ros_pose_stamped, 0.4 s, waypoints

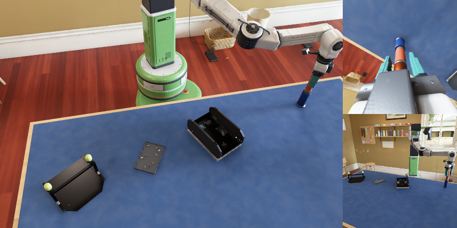R 877 371 926, 0 0 -100, 56 -83 0, 50. Base. Camera 1461 -676 1819, -59 29 -75, 45 90 0
pose: {position: {x: 0.8766, y: 0.3714, z: 0.9259}, orientation: {x: -0.956, y: -0.295, z: 0.002, w: 0.001}}
gripper: {position: 0.0503}
base: {forward: 0.0000, left: 0.0000, turn_left: 0.000}

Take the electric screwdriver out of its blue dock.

pose: {position: {x: 0.8764, y: 0.3705, z: 0.9228}, orientation: {x: -0.956, y: -0.295, z: 0.001, w: 0.000}}
